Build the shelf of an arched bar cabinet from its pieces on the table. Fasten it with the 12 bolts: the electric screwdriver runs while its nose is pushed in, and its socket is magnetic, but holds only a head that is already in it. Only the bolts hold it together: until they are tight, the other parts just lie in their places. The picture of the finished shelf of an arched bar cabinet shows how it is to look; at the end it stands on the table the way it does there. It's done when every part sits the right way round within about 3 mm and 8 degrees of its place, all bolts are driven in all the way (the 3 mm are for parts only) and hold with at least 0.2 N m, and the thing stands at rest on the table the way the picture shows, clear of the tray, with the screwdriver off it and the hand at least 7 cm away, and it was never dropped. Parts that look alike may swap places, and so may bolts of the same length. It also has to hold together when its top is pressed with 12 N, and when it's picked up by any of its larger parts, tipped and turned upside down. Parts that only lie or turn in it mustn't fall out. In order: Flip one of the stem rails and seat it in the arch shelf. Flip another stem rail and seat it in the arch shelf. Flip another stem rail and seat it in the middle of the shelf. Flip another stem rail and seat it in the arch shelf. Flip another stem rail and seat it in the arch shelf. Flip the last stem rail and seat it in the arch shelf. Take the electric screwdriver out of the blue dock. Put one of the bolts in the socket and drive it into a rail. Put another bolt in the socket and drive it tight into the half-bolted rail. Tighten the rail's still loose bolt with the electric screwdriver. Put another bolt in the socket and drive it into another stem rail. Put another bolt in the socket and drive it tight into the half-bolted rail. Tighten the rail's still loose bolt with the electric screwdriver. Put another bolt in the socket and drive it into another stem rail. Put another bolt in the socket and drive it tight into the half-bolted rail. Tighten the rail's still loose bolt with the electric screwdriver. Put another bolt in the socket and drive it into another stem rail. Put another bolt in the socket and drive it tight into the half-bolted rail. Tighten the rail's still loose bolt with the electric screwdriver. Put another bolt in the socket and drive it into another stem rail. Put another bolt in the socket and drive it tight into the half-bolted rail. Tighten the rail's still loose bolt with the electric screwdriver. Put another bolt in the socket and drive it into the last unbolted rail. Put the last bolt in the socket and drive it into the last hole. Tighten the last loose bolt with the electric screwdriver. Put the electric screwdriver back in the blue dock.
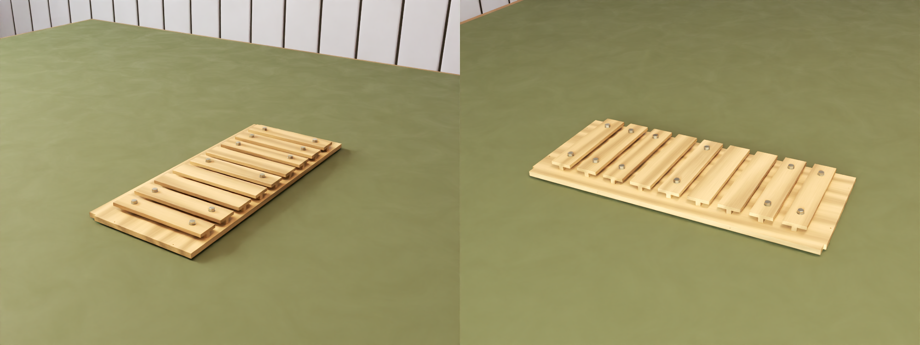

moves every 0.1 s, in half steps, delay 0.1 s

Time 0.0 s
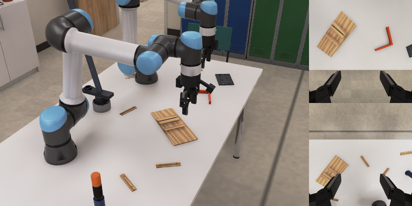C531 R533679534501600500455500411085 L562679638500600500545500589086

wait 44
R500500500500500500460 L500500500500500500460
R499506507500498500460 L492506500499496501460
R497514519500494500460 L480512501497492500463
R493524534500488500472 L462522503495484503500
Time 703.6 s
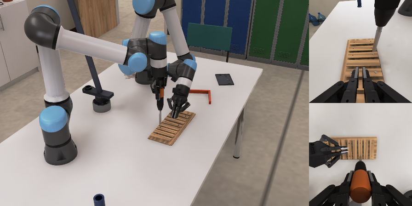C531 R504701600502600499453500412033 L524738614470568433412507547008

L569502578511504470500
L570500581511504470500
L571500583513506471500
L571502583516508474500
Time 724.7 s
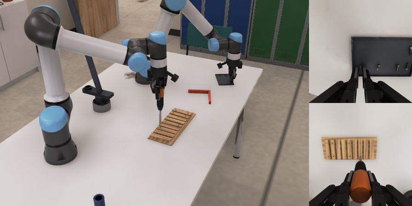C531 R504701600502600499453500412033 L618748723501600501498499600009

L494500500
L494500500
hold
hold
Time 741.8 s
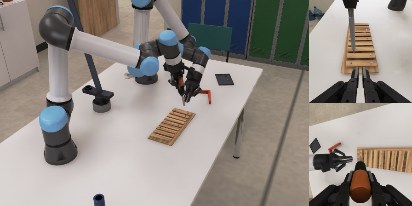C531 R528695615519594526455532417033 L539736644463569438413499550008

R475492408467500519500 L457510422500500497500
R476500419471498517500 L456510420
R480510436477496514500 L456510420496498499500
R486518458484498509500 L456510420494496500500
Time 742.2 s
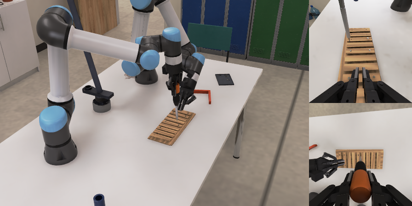C531 R523695597507600505453508412033 L530738627464570439414499550008

R493522475491500508500 L457510422493496502500
R497520489 L460510424492496503500
R500512497 L465512431492496503500
R500506500 L470516446495496503500
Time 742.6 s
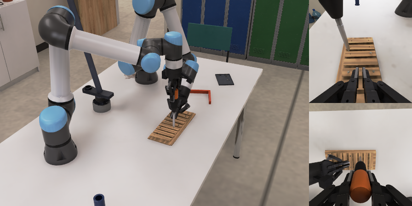C531 R521699592502600499453500412033 L521740611464568436413500549008

L478518464495496503500
R500498500 L489520479
L495520490
L497516497
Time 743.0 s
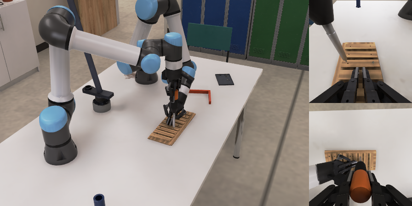C531 R521700592502600499453500412033 L517744604464565433412499547008

L497512500
L499514499
L499516499
hold
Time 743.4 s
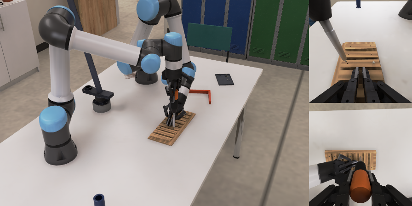C531 R521700592502600499453501412033 L517744603464564432412500547008

hold
hold
hold
hold
hold
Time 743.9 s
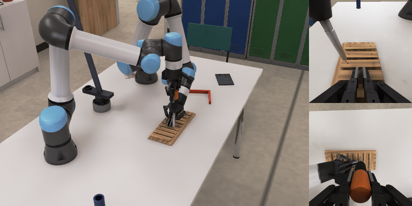C531 R521700592502600499453501412033 L517744603464564432412500547008

hold
hold
hold
hold
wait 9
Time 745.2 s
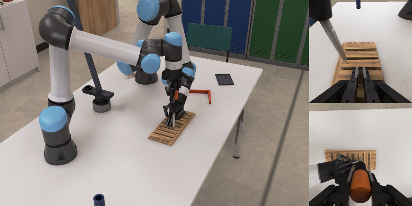C531 R521700592502600499453501412033 L517744603464564432412500547008

hold
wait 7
R500500500
R500502500
R500506500
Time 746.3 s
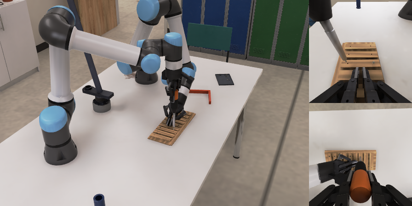C531 R521700592502600499453501412033 L517744603464564432412500547008

R499512499
R499512499
R500510500499500499500
R500508500
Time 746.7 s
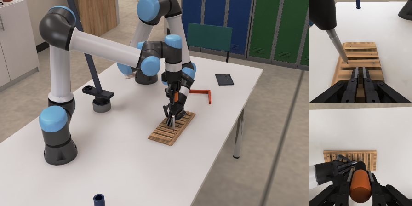C531 R521702592502600499453500412033 L517744603464564432412500547008

R500508500
R500504500
R500506500
hold
hold
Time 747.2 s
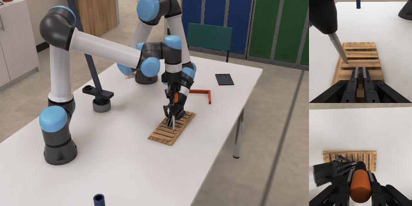C531 R521703592503600499453500412033 L517744603464564432412500547008

hold
hold
hold
hold
hold
hold
hold
hold
hold
hold
hold
hold
hold
hold
hold
hold
hold
hold
hold
hold
R500502500
R500500500
R500498500
R500498500
hold
hold
R500500500
R500502500
R500504500
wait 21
R500500500
R500492500
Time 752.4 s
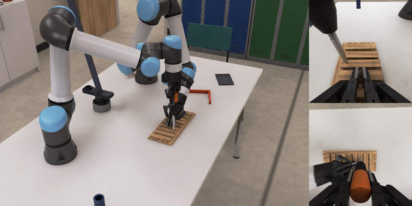C531 R521703592503600499453500412033 L517744603464564432412500547008

R500484500
R500480500
R500486500
hold
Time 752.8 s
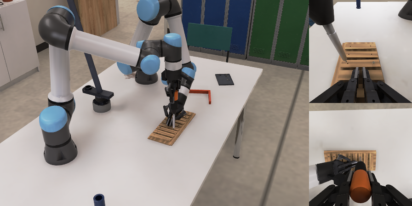C531 R521700592503600499453500412033 L517744603464564432412500547008

hold
hold
hold
hold
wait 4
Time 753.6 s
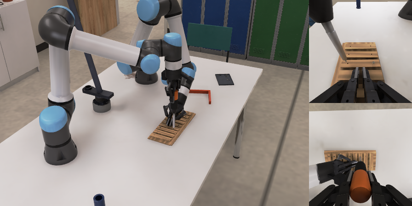C531 R521700592503600499453500412033 L517744603464564432412500547008

hold
hold
hold
hold
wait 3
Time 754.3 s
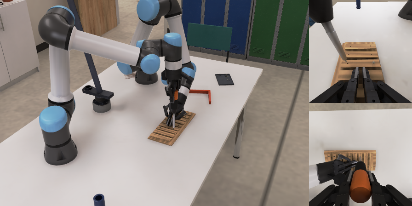C531 R521700592503600499453500412033 L517744603464564432412500547008

hold
hold
hold
hold
hold
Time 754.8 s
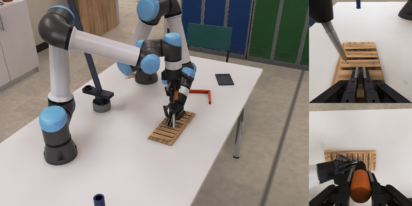C531 R521700592503600499453500412033 L517744603464564432412500547008

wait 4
R500500500
R500502500
R499506499
R497510500
R499510501
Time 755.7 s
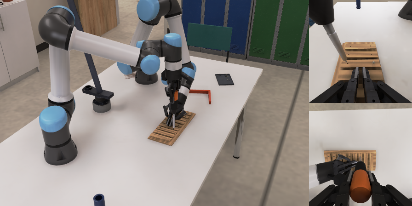C531 R521701592503600499453500412033 L517744603464564432412500547008

R500508500
R500506500
R500506500
R500504500
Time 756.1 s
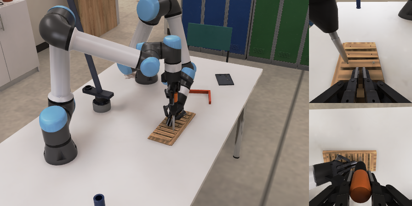C531 R521703592503600499453500412033 L517744603464564432412500547008

R499504499
hold
hold
hold
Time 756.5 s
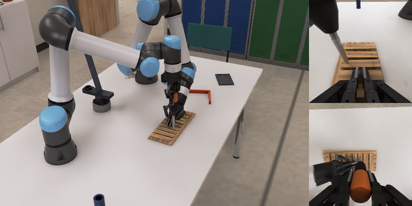C531 R520703592503600499453500412033 L517744603464564432412500547008

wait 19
R500502500
R500500503
R500498503
R501496501
hold
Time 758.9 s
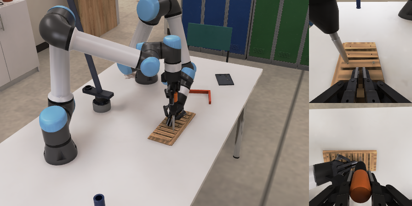C531 R520703592503600499453500412033 L517744603464564432412500547008

R501498501
R501502501
R501504501
R500504500
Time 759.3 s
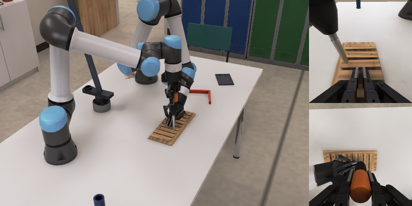C531 R521703592503600499453500412033 L517744603464564432412500547008

hold
hold
hold
hold
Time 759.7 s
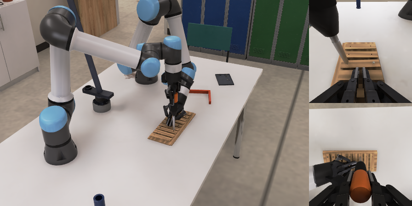C531 R521704592503600499453500412033 L517744603464564432412500547008

hold
hold
hold
hold
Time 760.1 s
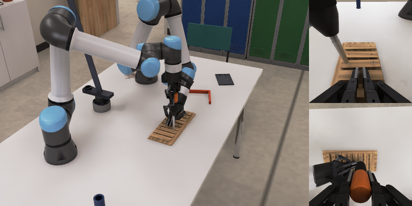C531 R521704592503600499453500412033 L517744603464564432412500547008

hold
hold
hold
hold
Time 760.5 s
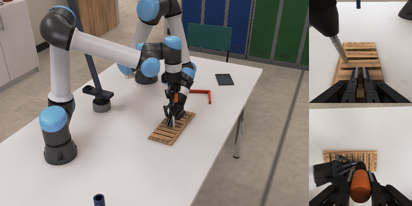C531 R521704592503600499453500412033 L517744603464564432412500547008

hold
hold
hold
hold
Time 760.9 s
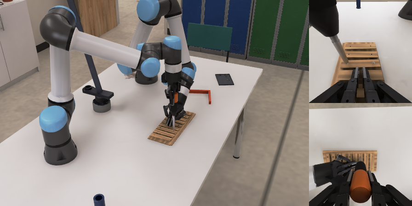C531 R521704592503600499453500412033 L517744603464564432412500547008

hold
hold
hold
hold
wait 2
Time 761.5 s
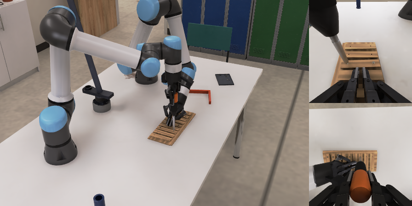C531 R521704592503600499453500412033 L517744603464564432412500547008

hold
R500500500
R499502499
hold
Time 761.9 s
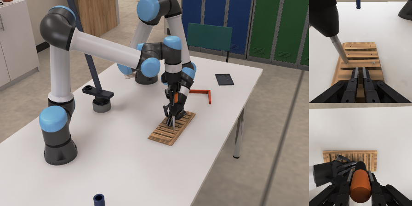C531 R521704592503600499453500412033 L517744603464564432412500547008

R499500499
R499500499
R499502499
R499502499
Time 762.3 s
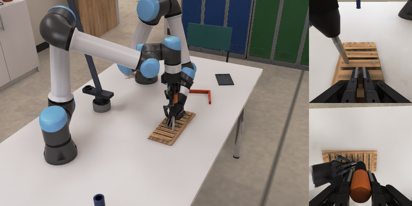C531 R520705592503600499453500412033 L517744603464564432412500547008

R500502500
R500504500
R500504500
R499502501
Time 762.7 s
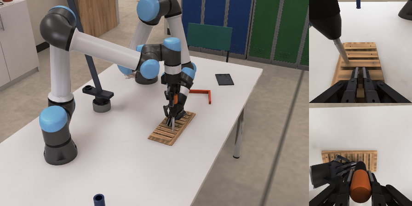C531 R520705592503600499453500412033 L517744603464564432412500547008

R497504500
R497504497
R498504496
R501502496
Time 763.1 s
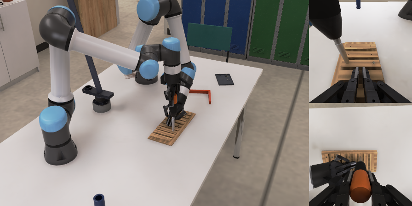C531 R520705592504600499453501412033 L517744603464564432412500547008

R505502497
R506504500
R504504501
R502502504
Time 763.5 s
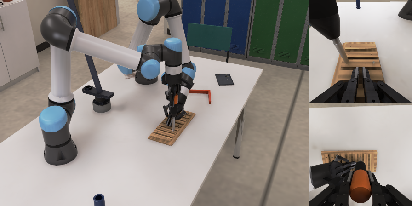C531 R521706591502600499453500412033 L517744603464564432412500547008

R499502504
R496504504
R496504502
R496502499
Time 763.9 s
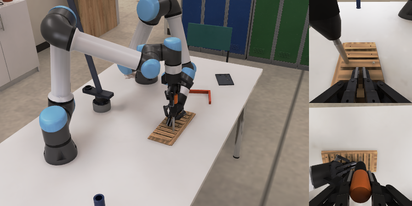C531 R521706592502600498453499412033 L517744603464564432412500547008

R497502497
R498504496
hold
R501502499
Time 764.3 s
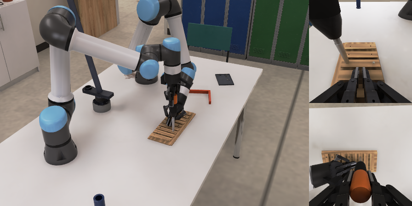C531 R520706592503600499453501412033 L517744603464564432412500547008

R501502501
R501504501
hold
R500506500
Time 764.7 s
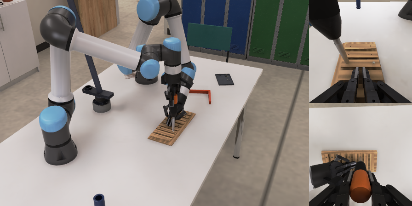C531 R520706592503600499453500412033 L517744603464564432412500547008

hold
R500506500
R500506500
R500508500
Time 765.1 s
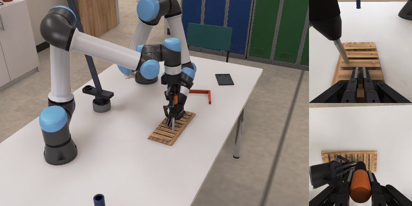C531 R520706592503600499453500412033 L517744603464564432412500547008

R500508500
R500508500
hold
R500508500
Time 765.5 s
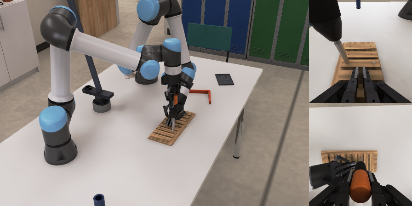C531 R520706592503600499453500412033 L517744603464564432412500547008

hold
R500508500
R500510500
hold
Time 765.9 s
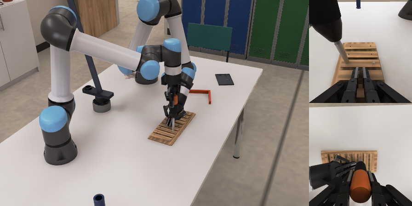C531 R520707592503600499453500412033 L517744603464564432412500547008

R500510500
hold
R500512500
hold
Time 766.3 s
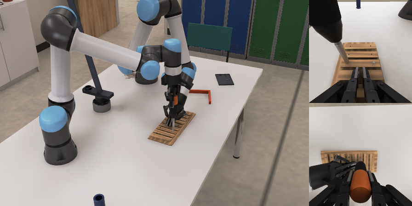C531 R520707592503600499453500412033 L517744603464564432412500547008

R500512500
hold
R500512500
hold
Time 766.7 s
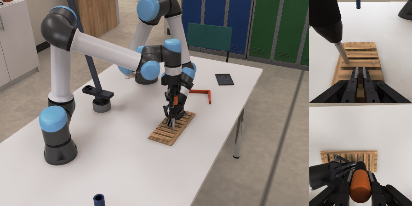C531 R521707592502600499453500412033 L517744603464564432412500547008

hold
hold
hold
hold
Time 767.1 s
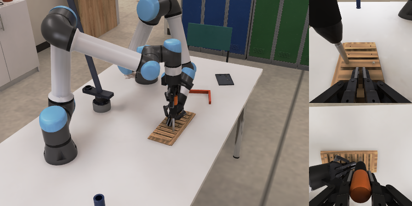C531 R521707592502600499453500412033 L517744603464564432412500547008

hold
hold
hold
hold
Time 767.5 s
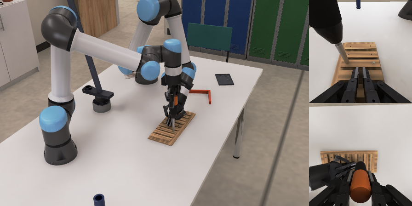C531 R521707592502600499453500412033 L517744603464564432412500547008

hold
hold
hold
hold
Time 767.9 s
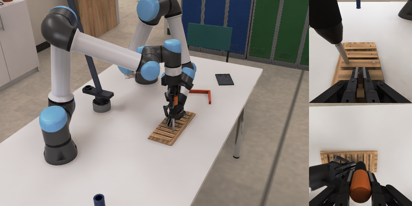C531 R521707592502600499453500412033 L517744603464564432412500547008

hold
hold
hold
hold
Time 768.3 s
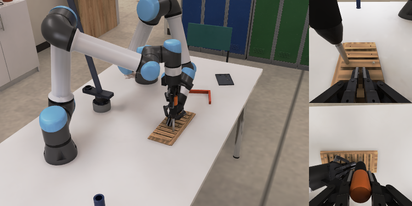C531 R521708592502600499453500412033 L517744603464564432412500547008

hold
hold
hold
hold
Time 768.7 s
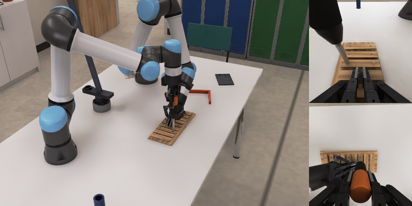C531 R521708592502600499453500412033 L517744603464564432412500547008

hold
hold
R500506500500500500500
hold
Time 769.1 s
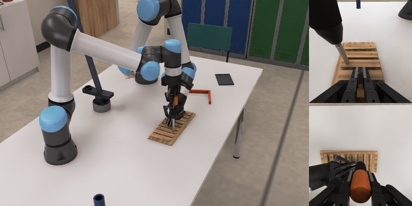C531 R521708592503600499454500411033 L517744603464564432412500547008

hold
hold
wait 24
R499504499
R499500499
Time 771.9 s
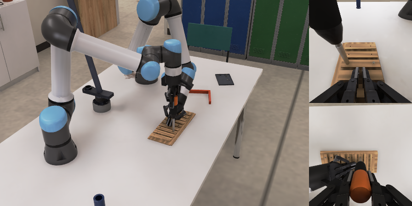C531 R521708592503600499453500412033 L517744603464564432412500547008

R499496501
R499492501
R496484502
R492472503
